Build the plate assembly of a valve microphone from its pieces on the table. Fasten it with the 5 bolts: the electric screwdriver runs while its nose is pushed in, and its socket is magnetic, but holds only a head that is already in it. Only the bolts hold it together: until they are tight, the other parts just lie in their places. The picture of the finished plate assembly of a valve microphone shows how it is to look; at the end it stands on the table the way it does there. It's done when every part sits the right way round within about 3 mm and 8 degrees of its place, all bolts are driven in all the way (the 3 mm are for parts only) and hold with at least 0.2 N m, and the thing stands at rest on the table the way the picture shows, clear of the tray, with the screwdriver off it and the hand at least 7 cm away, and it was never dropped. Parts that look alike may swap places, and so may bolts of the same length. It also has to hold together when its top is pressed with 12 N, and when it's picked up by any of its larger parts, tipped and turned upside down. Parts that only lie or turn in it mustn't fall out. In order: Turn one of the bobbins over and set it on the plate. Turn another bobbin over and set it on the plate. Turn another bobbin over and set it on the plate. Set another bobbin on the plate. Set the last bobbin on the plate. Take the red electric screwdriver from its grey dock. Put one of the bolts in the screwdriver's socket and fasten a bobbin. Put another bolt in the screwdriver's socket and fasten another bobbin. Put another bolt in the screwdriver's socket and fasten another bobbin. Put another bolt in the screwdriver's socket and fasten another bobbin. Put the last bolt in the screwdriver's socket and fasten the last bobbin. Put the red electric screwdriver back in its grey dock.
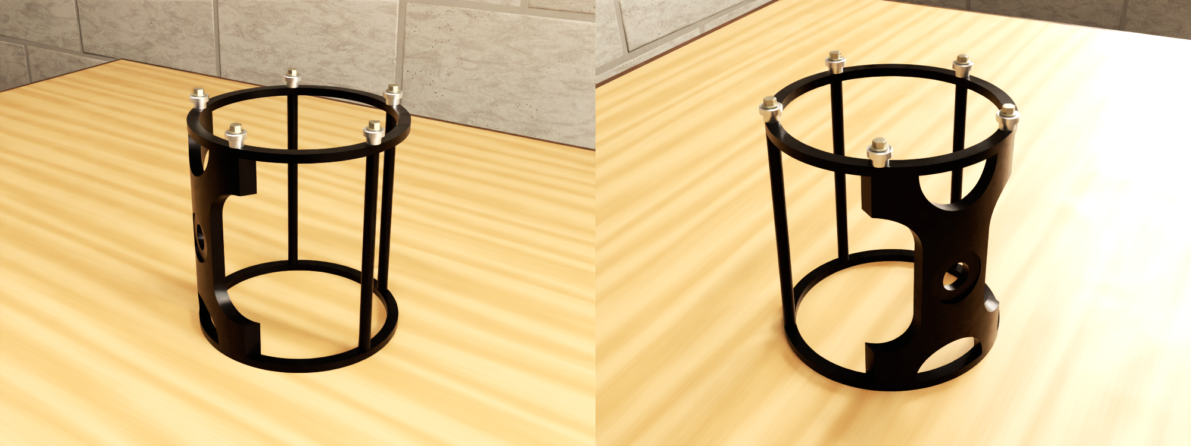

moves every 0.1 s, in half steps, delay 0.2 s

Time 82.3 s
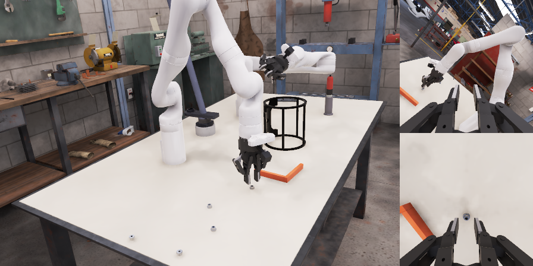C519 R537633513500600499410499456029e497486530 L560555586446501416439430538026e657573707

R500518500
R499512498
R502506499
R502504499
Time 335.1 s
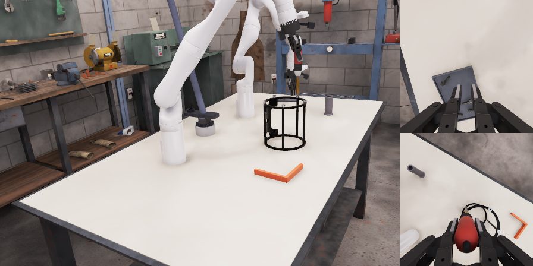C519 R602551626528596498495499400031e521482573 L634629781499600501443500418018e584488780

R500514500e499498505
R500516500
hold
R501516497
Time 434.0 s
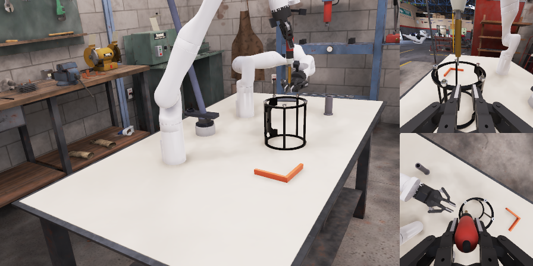C519 R595538622528596497494499400031e511477575 L597588646451520415413487547018e632566792

R531508429499516498500 L529520594556480544500
R528510433499516498500 L529522594557478546500
R523510443499514498500 L528522592557474546500
R517514458500510500500 L528522592556470544500
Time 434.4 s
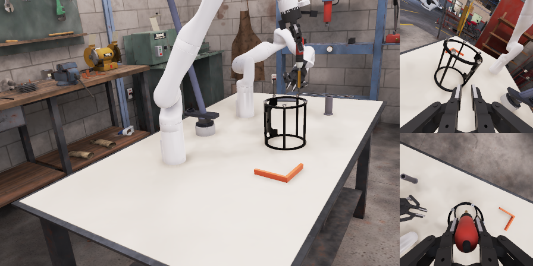C519 R601540607528596494482499402031e512478570 L604592666454537420419446522018e615539801

R510512478 L528522592555468542500
R504510491 L531522593555466540500
R501506497 L531522593554462538500
L531526593553458536500
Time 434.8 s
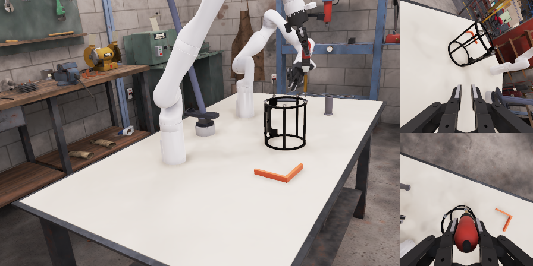C519 R604543601527596493478499402031e513478568 L610597686458554427440423477018e600513797

L531528593552456537500
L529526594551454535500
L529524594550450531500
R498498501500502500500 L527522595548448528500
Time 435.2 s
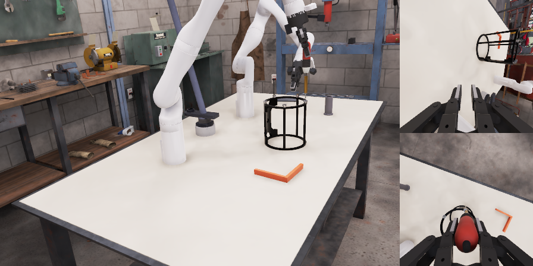C519 R604543600527596492478499402031e512478568 L616603706464569437476428435018e592496786

L525522596547446526500
L528524597546444524500
L529524594545444522500e497472458
L531522593543442519500
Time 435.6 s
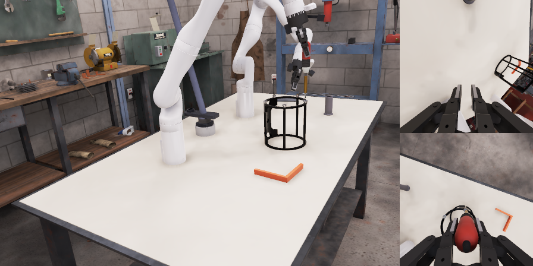C519 R603543601527596492477499403031e512478568 L622607727471582450520454414018e589486775

L529522590540442516500
L529522590538440513500
L529522587536442510500
L528520585534442506500
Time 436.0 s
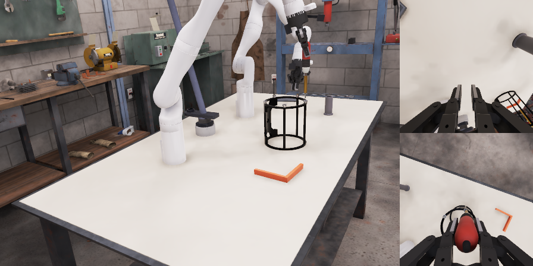C519 R603543601527596492477499403031e512478568 L627612747479591464562484423018e589483768

L526518582531442505500
L525518580530440504500
L526518582529440502500e511498487
L526520584527440498500
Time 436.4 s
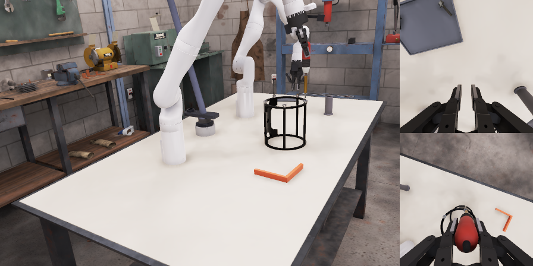C519 R603543601527596492477499403031e512478568 L633616764488597477590501456018e592482764

L524522585526438497500
L523522579525442495500
L524526569520448495500
L518530552516460495500
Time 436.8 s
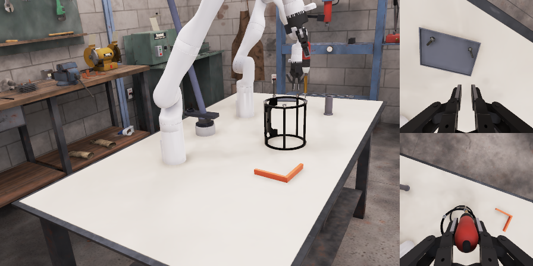C519 R603543601527596492477499403031e512478568 L638620782496600492600504500018e595482762

L510536529510478497500
L504532511505492497500
L500526500502498499500
L502512499
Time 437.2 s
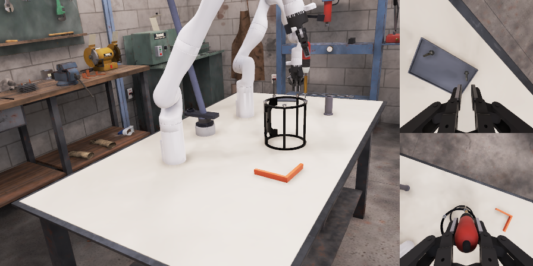C519 R603543601527596492477499403031e512478568 L640627790499600498598501521018e601486763

hold
hold
hold
hold
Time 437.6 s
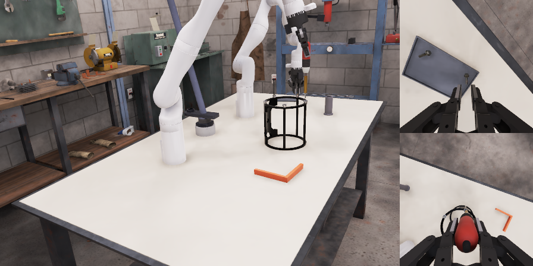C519 R603543601527596492477499403031e512478568 L640629789500600499598501521018e602486763

hold
hold
hold
hold
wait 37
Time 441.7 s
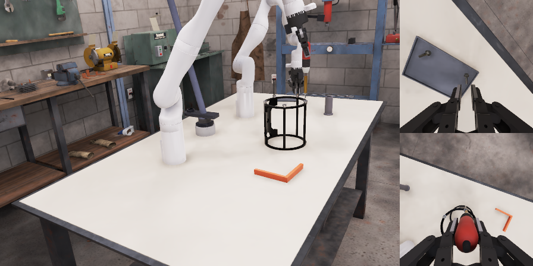C519 R603543601527596492477499403031e512478568 L640629789500600499598500521018e602486763

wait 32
R501500502
R501504502
R502506503
R501506502
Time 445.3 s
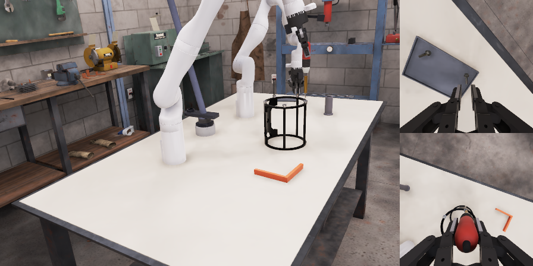C519 R604544601527596492477499403031e513478568 L640629789500600499598500521018e602486763

R501506502
R501506502
R501506502
R501504502
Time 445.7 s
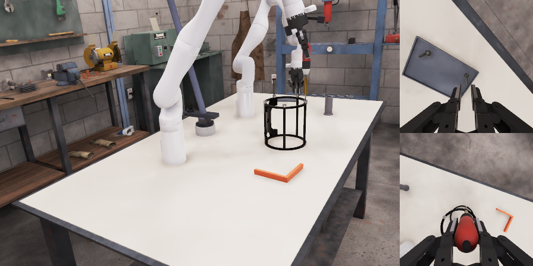C519 R604545601527596492477498403031e513478568 L640629789500600499598500521018e602486763

R501504502
R501504502
R500506504
R500504504
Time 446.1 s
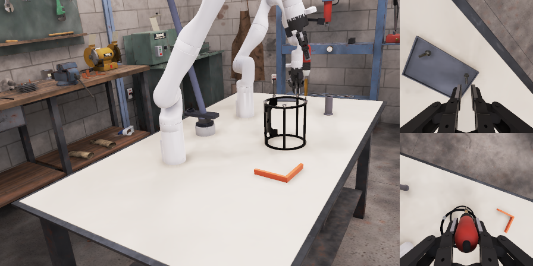C519 R604547602527596492477499403031e513479568 L640629789500600499598500521018e602486763

R501502502
R500500500
hold
hold
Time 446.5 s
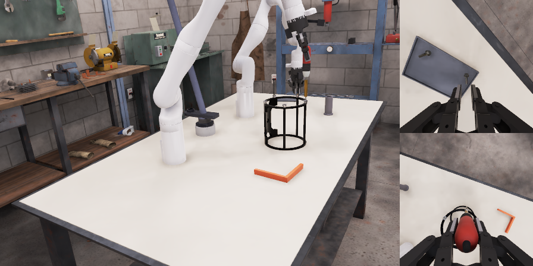C519 R604548602527596492477498403031e514479568 L640629789500600499598500521018e602486763

hold
R500498500e494496506
hold
hold
hold
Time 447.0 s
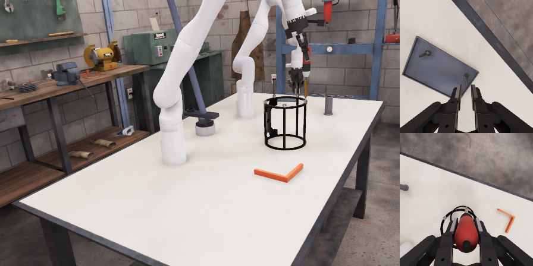C519 R604548602527596492477499403031e513478569 L640629789500600499598500521018e602486763

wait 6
R499500498
R499502498
R499504498
R499502498
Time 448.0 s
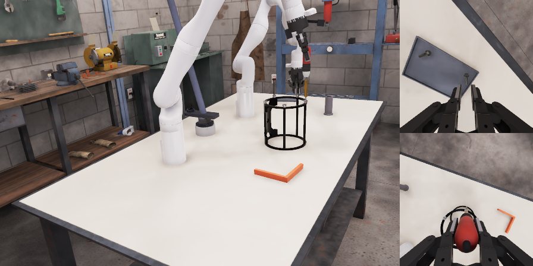C519 R604548602527596492477499403031e513478569 L640629789500600499598500521018e602486763

R499502498
R499502498
R499502498
R499502498
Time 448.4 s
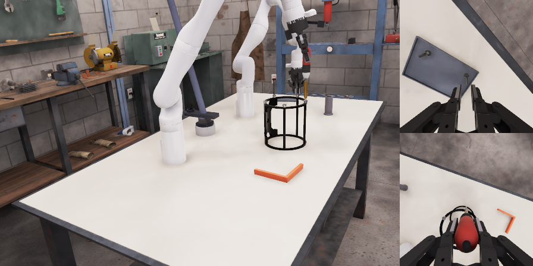C519 R604549602527596492477499403031e513478568 L640629789500600499598500521018e602486763

R499502498
R497502499
R496504498
hold
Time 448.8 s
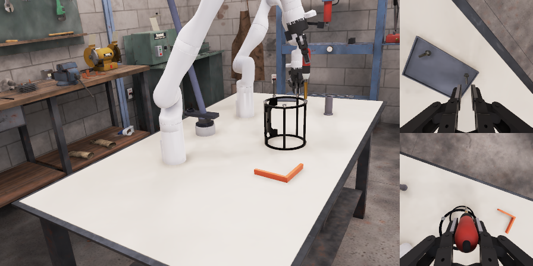C519 R604550601527596492477499403031e512478568 L640629789500600499598500521018e602486763

hold
hold
hold
hold
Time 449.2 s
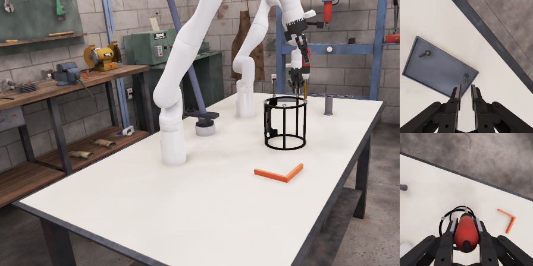C519 R603550601528596492477499403031e511478568 L640629789500600499598500521018e602486763

hold
Re500498507
hold
R500504500
hold
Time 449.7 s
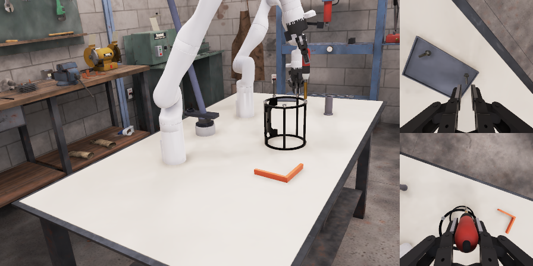C519 R604550601528596493477499403031e511477569 L640629789500600499598500521018e602486763

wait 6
R500500500
R500496500
R500492500
R500490500
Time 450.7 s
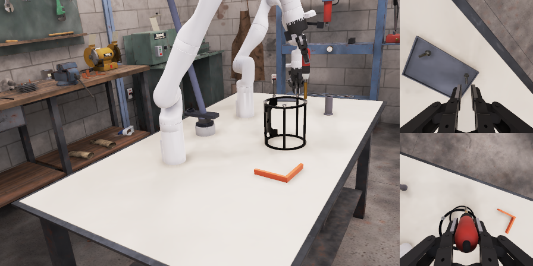C519 R604550601527596492477499403031e511477569 L640629789500600499598500521018e602486763

R500490500
hold
hold
hold
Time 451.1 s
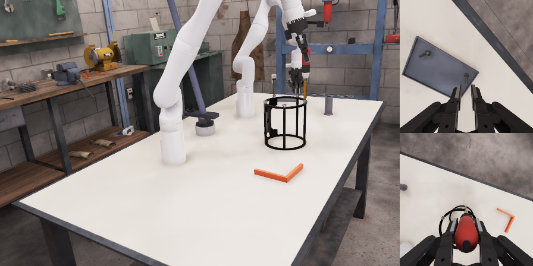C519 R603549601527596492477499403031e511477569 L640629789500600499598500521018e602486763

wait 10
R501498502
R502498503
R503498505
hold
hold
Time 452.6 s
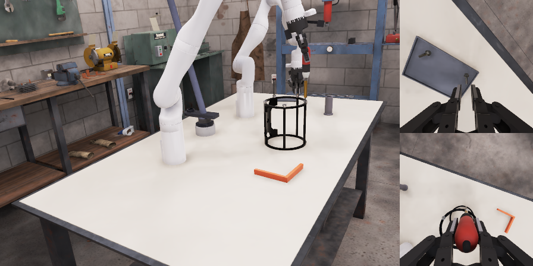C519 R604548601527596492477499403031e512478569 L640629789500600499598500521018e602486763

R498498501
hold
hold
hold
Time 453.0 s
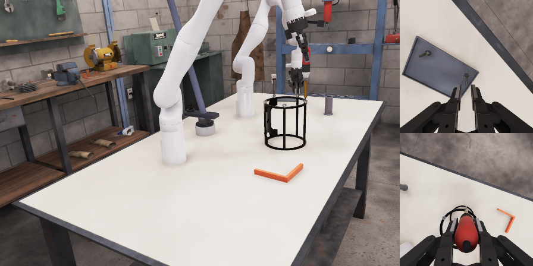C519 R604548602527596492477499403031e512478569 L640629789500600499598500521018e602486763

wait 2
R500500500
R500502500
R499506498
R499506498
R499506498
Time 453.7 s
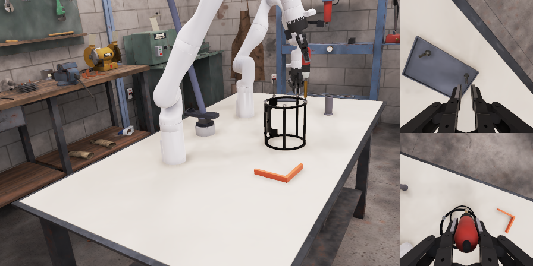C519 R604549602527596492477498403031e512478569 L640629789500600499598500521018e602486763

R500504500
R499506498
hold
R499506498
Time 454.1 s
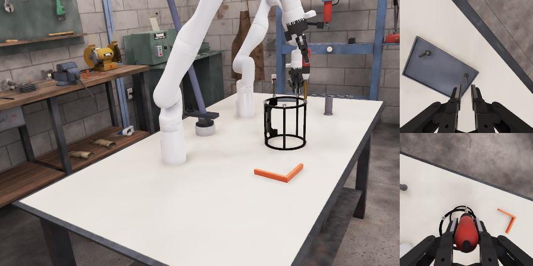C519 R604550602527596492477499403031e512478569 L640629789500600499598500521018e602486763

hold
R502508499
hold
hold
R499506498
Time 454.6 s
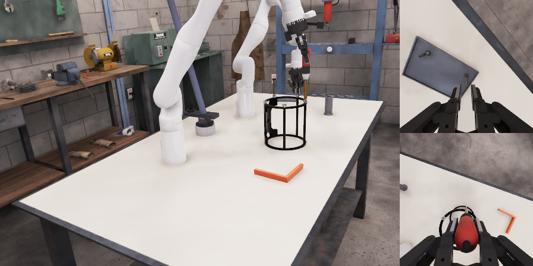C519 R604550602527596492477499403031e512478569 L640629789500600499598500521018e602486763

hold
hold
hold
hold
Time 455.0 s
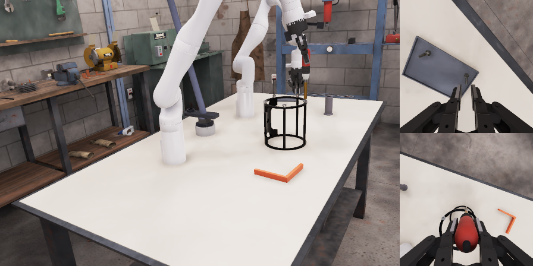C519 R604550602528596492477499403031e511478569 L640629789500600499598500521018e602486763

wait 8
R502510499
R502512499
R500514500
R499516498
hold
R501516497
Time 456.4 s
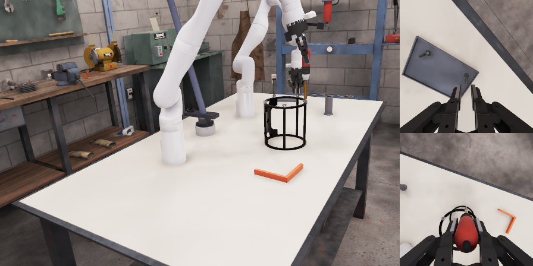C519 R604551602528596492477499403031e511477569 L640629789500600499598500521018e602486763

hold
hold
hold
hold
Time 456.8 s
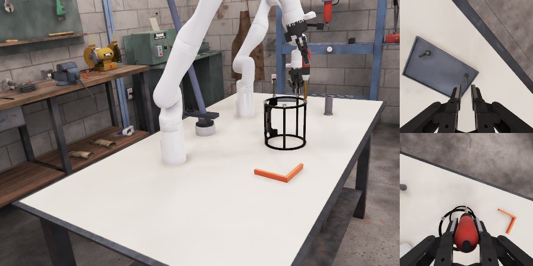C519 R604551602528596492477499403031e511478569 L640629789500600499598500521018e602486763

hold
R502516499e499498505
hold
R500516500
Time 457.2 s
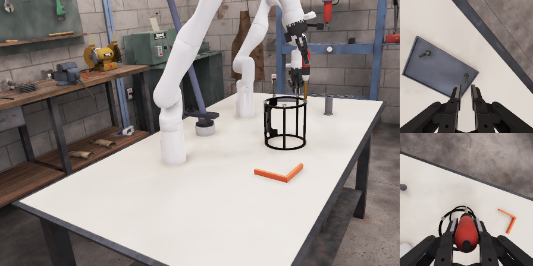C519 R604551602527596492477499403031e511477569 L640629789500600499598500521018e602486763

hold
R499518498
hold
hold
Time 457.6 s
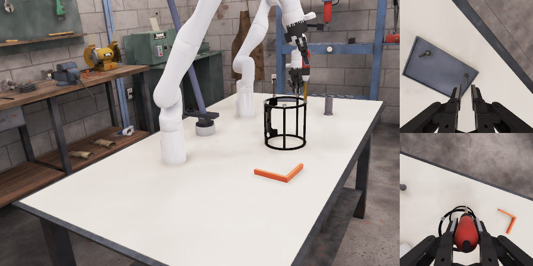C519 R604552602528596492477499403031e511477570 L640629789500600499598500521018e602486763

R502518499
R502518499
hold
R499520498
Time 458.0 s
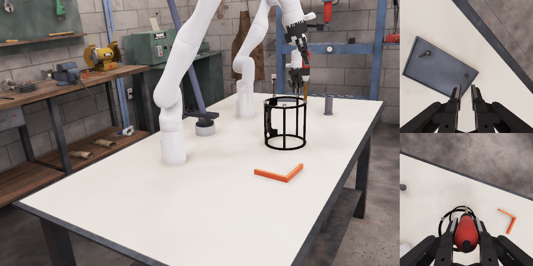C519 R604552602527596492477499403031e511477570 L640629789500600499598500521018e602486763

hold
hold
hold
R502520499
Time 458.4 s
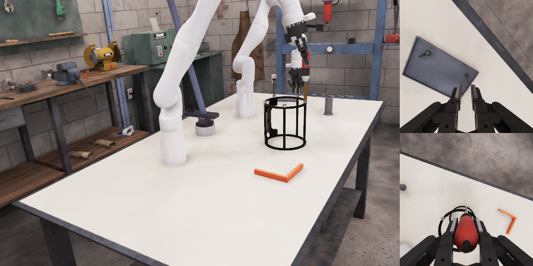C519 R604552602528596492477499403031e511477570 L640629789500600499598500521018e602486763

hold
hold
hold
hold
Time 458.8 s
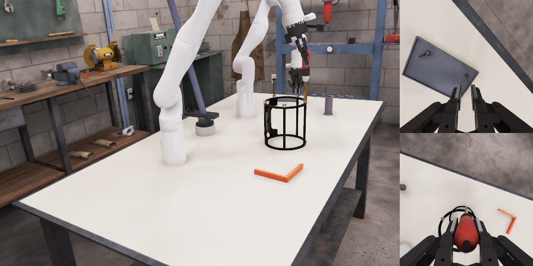C519 R604552602528596492477499403031e511477570 L640629789500600499598500521018e602486763

hold
hold
R501518497
hold
